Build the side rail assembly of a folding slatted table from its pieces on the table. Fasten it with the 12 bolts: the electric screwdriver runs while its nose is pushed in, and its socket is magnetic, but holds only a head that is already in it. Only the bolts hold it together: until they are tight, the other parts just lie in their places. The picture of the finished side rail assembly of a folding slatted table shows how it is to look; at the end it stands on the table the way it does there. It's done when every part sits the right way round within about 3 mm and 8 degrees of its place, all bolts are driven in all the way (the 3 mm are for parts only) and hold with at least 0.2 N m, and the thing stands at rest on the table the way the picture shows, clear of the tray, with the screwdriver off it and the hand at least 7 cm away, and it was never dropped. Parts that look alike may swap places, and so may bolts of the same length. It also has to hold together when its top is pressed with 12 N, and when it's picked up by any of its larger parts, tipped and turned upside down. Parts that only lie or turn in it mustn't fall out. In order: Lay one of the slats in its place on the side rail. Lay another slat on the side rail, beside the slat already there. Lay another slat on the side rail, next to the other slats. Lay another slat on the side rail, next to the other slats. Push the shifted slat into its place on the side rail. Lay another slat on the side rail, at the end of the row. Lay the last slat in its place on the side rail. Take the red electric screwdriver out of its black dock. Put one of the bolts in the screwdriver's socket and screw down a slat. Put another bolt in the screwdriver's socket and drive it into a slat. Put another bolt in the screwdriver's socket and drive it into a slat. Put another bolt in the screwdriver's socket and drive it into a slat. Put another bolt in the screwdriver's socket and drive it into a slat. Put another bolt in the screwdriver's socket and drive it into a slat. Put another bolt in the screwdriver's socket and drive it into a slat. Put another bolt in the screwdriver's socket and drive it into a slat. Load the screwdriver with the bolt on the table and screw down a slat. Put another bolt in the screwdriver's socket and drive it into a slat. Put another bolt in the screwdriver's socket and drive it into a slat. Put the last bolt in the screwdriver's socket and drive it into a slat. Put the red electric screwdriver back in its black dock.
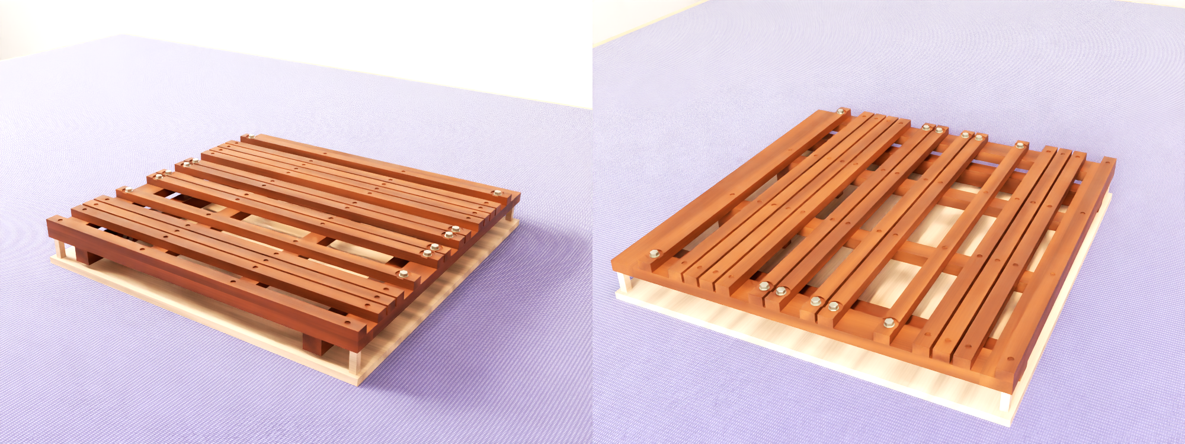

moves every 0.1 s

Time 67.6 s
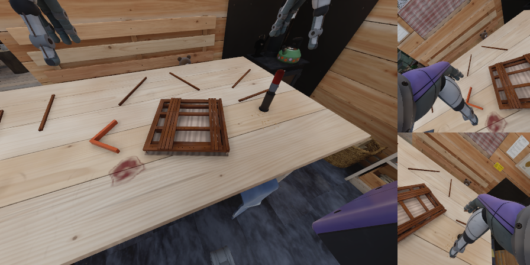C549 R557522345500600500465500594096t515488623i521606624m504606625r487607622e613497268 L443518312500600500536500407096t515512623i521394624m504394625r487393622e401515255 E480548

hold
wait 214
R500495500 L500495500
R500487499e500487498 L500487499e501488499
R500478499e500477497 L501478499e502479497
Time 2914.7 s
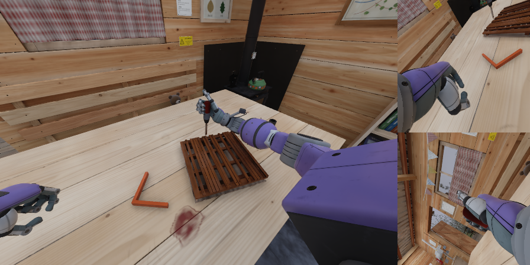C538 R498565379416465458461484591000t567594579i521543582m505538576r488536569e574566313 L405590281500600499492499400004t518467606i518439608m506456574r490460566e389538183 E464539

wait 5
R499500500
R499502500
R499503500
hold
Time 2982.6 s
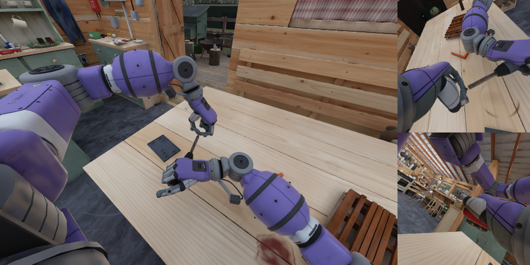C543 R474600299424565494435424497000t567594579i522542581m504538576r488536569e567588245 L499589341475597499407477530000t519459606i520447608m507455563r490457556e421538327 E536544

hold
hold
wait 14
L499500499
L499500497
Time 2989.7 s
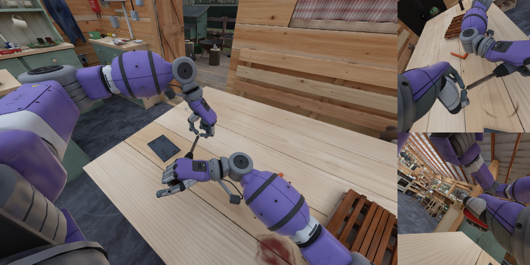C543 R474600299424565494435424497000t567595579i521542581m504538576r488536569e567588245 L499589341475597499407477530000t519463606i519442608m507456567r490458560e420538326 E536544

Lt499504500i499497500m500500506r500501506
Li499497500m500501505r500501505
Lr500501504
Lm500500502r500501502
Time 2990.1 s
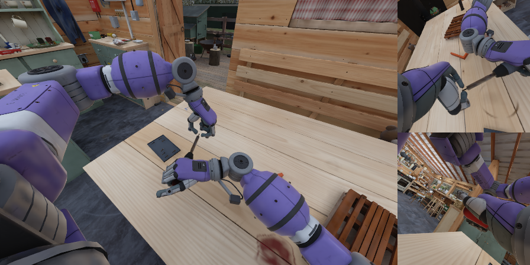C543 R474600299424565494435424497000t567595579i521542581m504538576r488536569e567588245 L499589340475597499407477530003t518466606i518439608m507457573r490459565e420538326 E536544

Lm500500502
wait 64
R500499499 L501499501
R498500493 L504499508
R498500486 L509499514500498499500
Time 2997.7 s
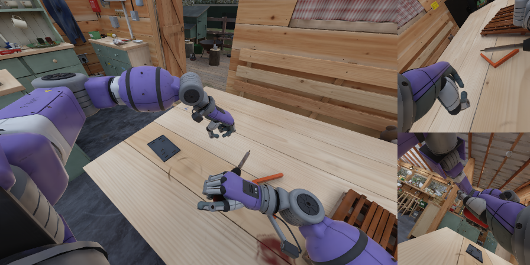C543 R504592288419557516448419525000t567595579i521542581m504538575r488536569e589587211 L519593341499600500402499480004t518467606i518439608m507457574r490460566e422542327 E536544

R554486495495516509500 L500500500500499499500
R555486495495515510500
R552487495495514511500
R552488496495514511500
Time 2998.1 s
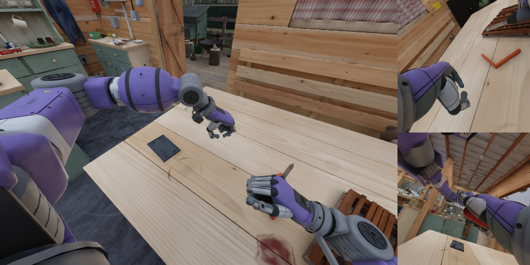C543 R527586286417547531468415542000t567595579i521542581m504538575r488536569e593583193 L519593341499600500402499479004t518467606i518439608m507457574r490460566e422542327 E536544

R553488497495514512500
R555486498495513513500
R554486497495512513500
R554487496494512514500e499493479
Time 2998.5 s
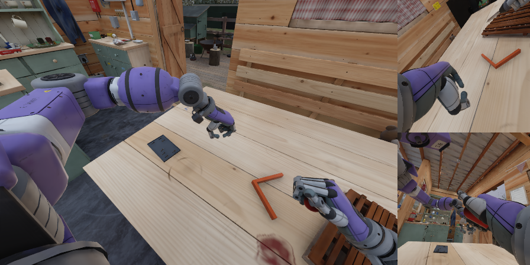C543 R550580285417534544492415552000t567595579i521542581m504538575r488536569e593579181 L519593341499600500402499479004t518467606i518439608m507457574r490460566e422542327 E536544

R554487496494511515500
R555487496495510516500
R555486497495510516500
R554488497495509516500
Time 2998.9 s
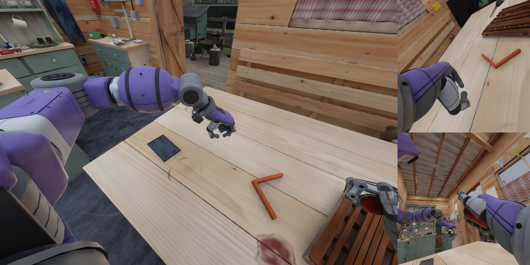C543 R573573283418519555520421558000t567595579i521542581m504538575r488535569e593576174 L519593341499600500402499479004t518467606i518439608m507457574r490460566e422542327 E536544

R554488497495508517500
R555487496495507518500
R555487496495506518500
R554488496495505518500
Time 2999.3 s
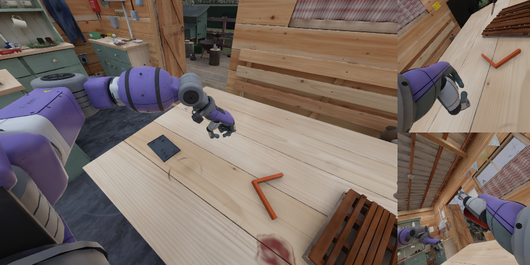C543 R595567282421503562545434560000t567595579i521541581m504538575r488536569e595572173 L519593341499600500402499479004t518467606i518439608m507457574r490460566e422542327 E536544

R555488496495505519500
R555488496496504519500
R553487496496503519500
R552487496496502520500
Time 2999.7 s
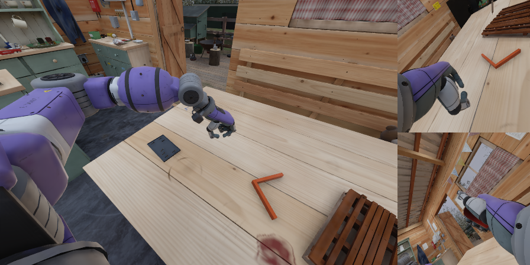C543 R619562280426485566564453561000t567595579i521541581m504538575r488536569e598569175 L519593341499600500402499479004t518467606i518439608m507457574r490460566e422542327 E536544

R552487496496501520500
R551488497496500519500
R545497498497499516500
R536508499498499513500
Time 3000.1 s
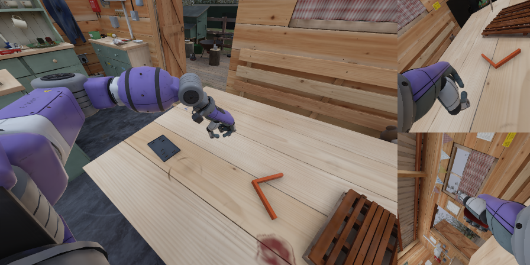C543 R640557278432469567574475563000t567595579i521541581m504538575r488536569e602566182 L519593341499600500402499479004t518467606i518439608m507457574r490460566e422542327 E536544

R521518500499499508500
R507522500499500503500
R501523500
R500518500
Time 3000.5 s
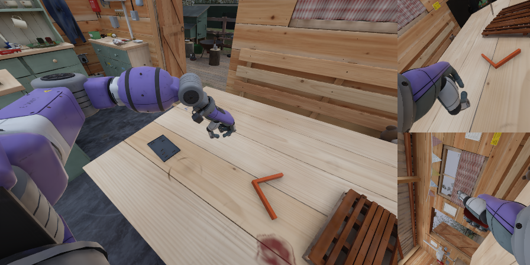C543 R645565278434465567575481564000t567595579i521541581m504538575r488536569e602570189 L519593341499600500402499479004t518467606i518439608m507457574r490460566e422542327 E536544

R500511500
hold
hold
hold
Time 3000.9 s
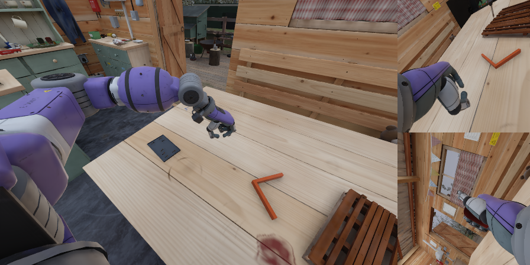C543 R646568278435465567575481563000t567595579i521541581m504538575r488536569e601571191 L519593341499600500402499479004t518467606i518439608m507457574r490460566e422542327 E536544

R499499501499500500500
hold
R500500500
hold
E498500
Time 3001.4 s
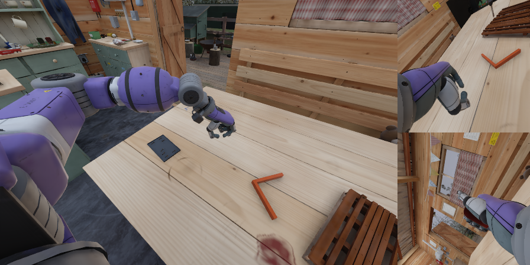C543 R646568278435465567575482564000t567595579i521541581m504538575r488536569e601571191 L519593341499600500402499479004t518467606i518439608m507457574r490460566e422542327 E536544

E485499
E460497
E427494
E395492
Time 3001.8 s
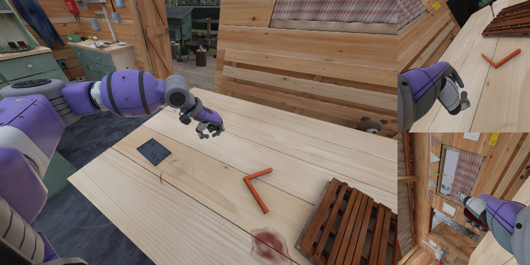C543 R646565295428465560568482571000t567595579i521541581m504538575r488536569e611567203 L514590344499600500405499469004t518467606i518439608m507457574r490460566e418539320 E528543

E369490
E353489
E346488
E350488
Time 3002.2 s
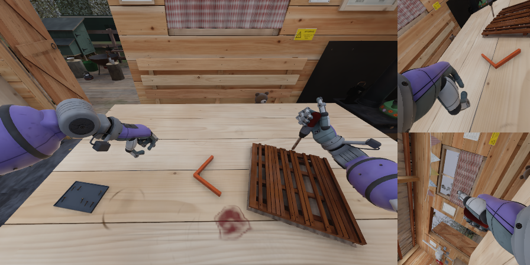C541 R591568349408465515523482596000t567595579i521541581m504538575r488536569e607571252 L452593325499600500434499425004t518467606i518439608m507457574r490460566e382542255 E494541

E367489
E392491
E425494
hold
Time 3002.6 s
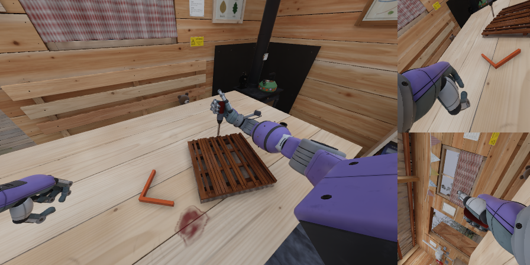C538 R513568382414465464468482593000t567595579i521541581m504538575r488536569e578571309 L408593288500600499484499401004t518467606i518439608m507457574r490460566e386542192 E465538

hold
hold
hold
hold
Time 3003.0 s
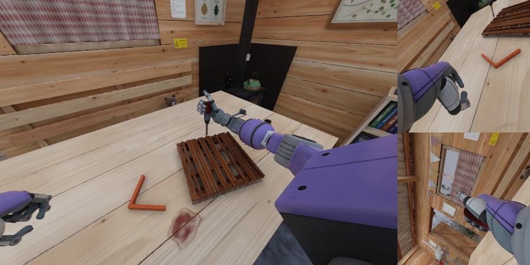C538 R499565381418465456460482590000t567595579i521541581m504538575r488536569e571568314 L403590277500600499493499400004t518467606i518439608m507457574r490460566e390539179 E462538

hold
hold
hold
hold
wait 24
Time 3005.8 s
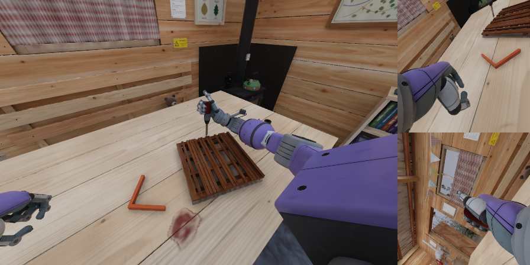C538 R499565381418465456460482590000t567595579i521541581m504538575r488536569e571568314 L403590277500600499493499400004t518467606i518439608m507457574r490460566e390539179 E462538

hold
hold
hold
hold
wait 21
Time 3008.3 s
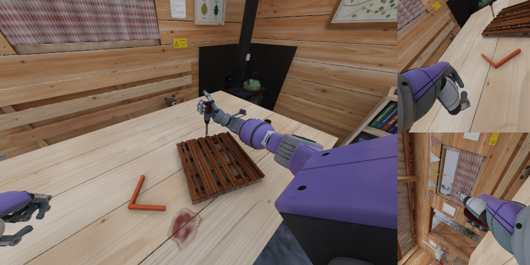C538 R499565381418465456460482590000t567595579i521541581m504538575r488536569e571568314 L403590277500600499493499400004t518467606i518439608m507457574r490460566e390539179 E462538

hold
hold
hold
hold
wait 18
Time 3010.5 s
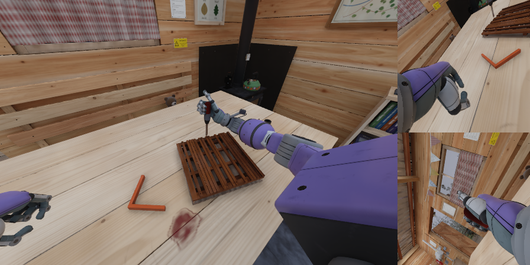C538 R499565381418465456460482590000t567595579i521541581m504538575r488536569e571568314 L403590277500600499493499400004t518467606i518439608m507457574r490460566e390539179 E462538

hold
hold
hold
hold
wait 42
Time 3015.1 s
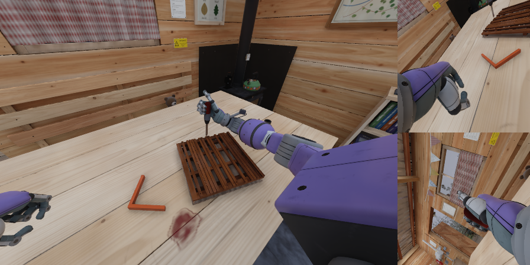C538 R499565381418465456460482590000t567595579i521541581m504538575r488536569e571568314 L403590277500600499493499400004t518467606i518439608m507457574r490460566e390539179 E462538

hold
hold
R501501500i500499494
R501502501
R501502501
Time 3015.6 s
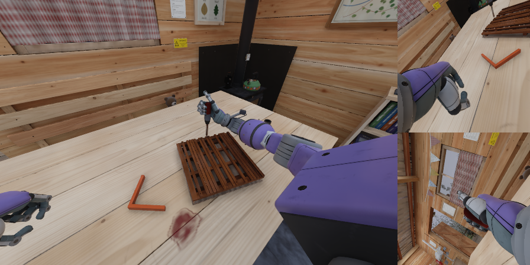C538 R499566381417465456460482590000t567595579i521541580m504538575r488536569e570568315 L403590277500600499493499400004t518467606i518439608m507457574r490460566e390539179 E462538

hold
hold
hold
hold
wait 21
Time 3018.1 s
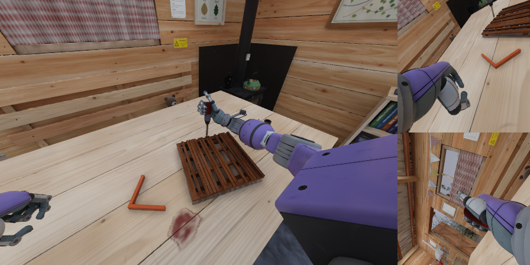C538 R499566381418465456460482590000t567595579i521541580m504538575r488536569e570568315 L403590277500600499493499400004t518467606i518439608m507457574r490460566e390539179 E462538

hold
hold
hold
hold
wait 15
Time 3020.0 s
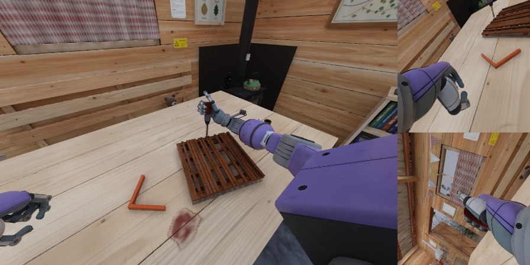C538 R499566381418465456460482590000t567595579i521541580m504538575r488536569e570568315 L403590277500600499493499400004t518467606i518439608m507457574r490460566e390539179 E462538

hold
hold
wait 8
R499500500
hold
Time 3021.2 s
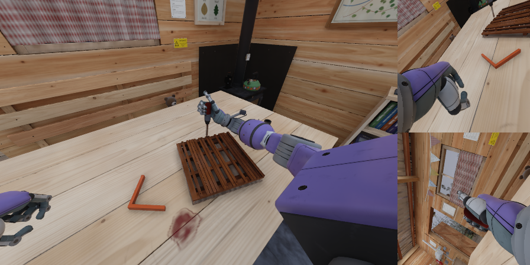C538 R499566381418465456460482590000t567595579i521541580m504538575r488536569e570568315 L403590277500600499493499400004t518467606i518439608m507457574r490460566e390539179 E462538

R500501500
R501502500
R500503500
R500504500
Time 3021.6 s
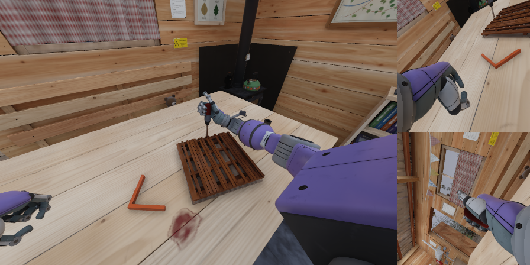C538 R499567382418465456460482590000t567595579i521541580m504538575r488536569e569568315 L403590277500600499493499400004t518467606i518439608m507457574r490460566e390539179 E462538

R500503500
R500502500
R500501500
hold
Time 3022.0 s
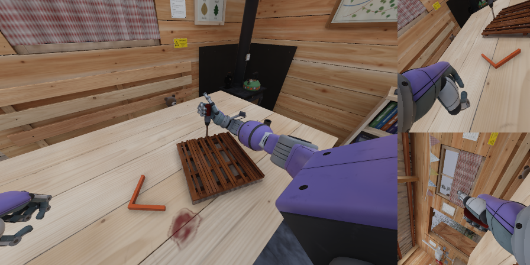C538 R499568382418465456460482590000t567595579i521541580m504538575r488536569e568569315 L403590277500600499493499400004t518467606i518439608m507457574r490460566e390539179 E462538

hold
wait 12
R500502500
R500504500
R499506500
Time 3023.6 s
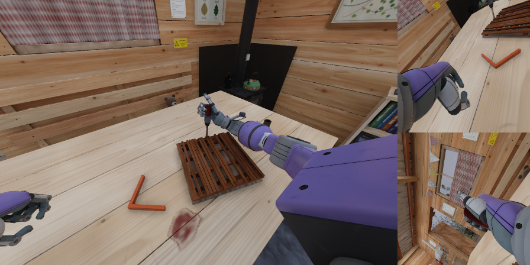C538 R499569382418465456460482590000t567595579i521541580m504538575r488536569e568569315 L403590277500600499493499400004t518467606i518439608m507457574r490460566e390539179 E462538

R500507500
R500506500
hold
hold
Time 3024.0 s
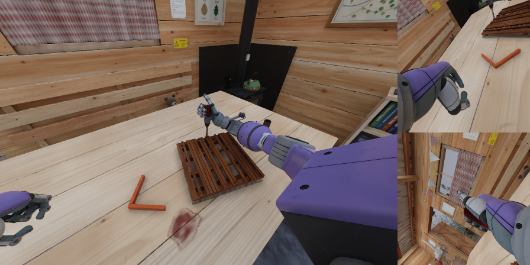C538 R499570382417465455459481589000t567595579i521541580m504538575r488536569e567569315 L403590277500600500493499400004t518467606i518439608m507457574r490460566e390539180 E462538

R501505500
hold
hold
R500505501
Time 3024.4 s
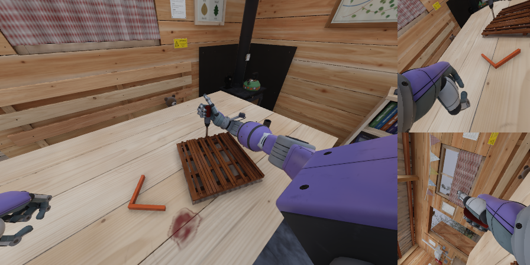C538 R499570382417466455459481589000t567595579i521541580m504538575r488536569e567569315 L403590277500600499493499400004t518467606i518439608m507457574r490460566e390539180 E462538

hold
hold
hold
R501505500
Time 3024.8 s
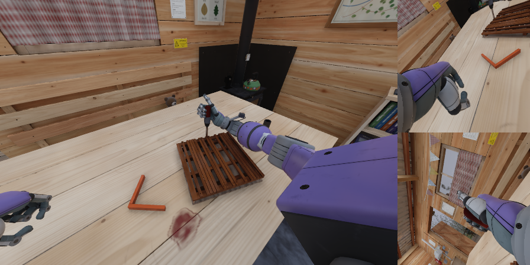C538 R499570382417466455459481589000t567595579i521541580m504538575r488536569e567569315 L403590277500600500493499400004t518467606i518439608m507457574r490460566e390539180 E462538

hold
hold
hold
hold
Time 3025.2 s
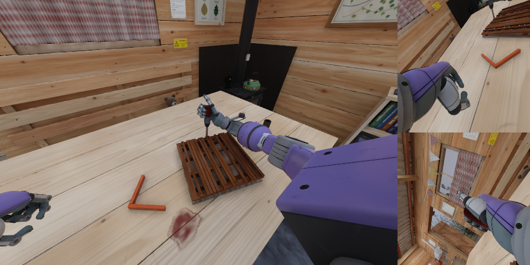C538 R499570382417466455459481589000t567595579i521541580m504538575r488536569e567569315 L403590277500600500493499400004t518467606i518439608m507457574r490460566e390539180 E462538

R501505501
hold
hold
R500505500
